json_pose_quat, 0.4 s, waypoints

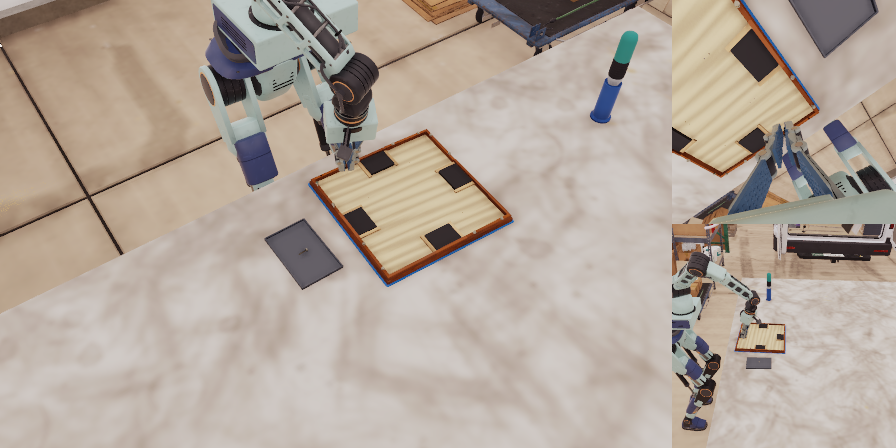R 397 -75 82, -22 10 -97, -45 -89 1, 6. Base. Camera 1214 -636 1099, -53 34 -78, 56 83 -1
{"arm": {"position": [0.397, -0.075, 0.082], "rotation": [0.022, -0.965, 0.230, 0.121], "gripper": 0.006}, "base": [0.000, 0.000, 0.000]}

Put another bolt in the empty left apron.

{"arm": {"position": [0.371, -0.046, 0.060], "rotation": [0.029, -0.963, 0.125, 0.237], "gripper": 0.005}}
